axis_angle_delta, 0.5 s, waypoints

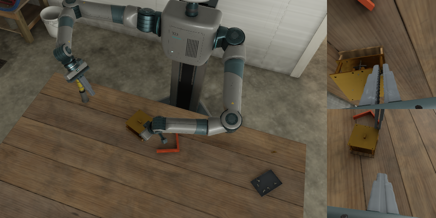R 481 -412 267, 18 56 -81, 95 -30 0, 0. L 536 -99 95, -17 -43 -89, 93 -36 0, 8. Base. Camera 1238 229 1468, -54 -16 -82, -32 95 2

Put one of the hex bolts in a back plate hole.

right position: 0.0 0.0 0.0; rotation: 0.81 -0.27 0.52 0.1; gripper: 0.0
left position: 0.1 0.1 -0.3; rotation: 0.97 0.25 0.00 0.5; gripper: 1.9
base: 0.0 0.0 0.0
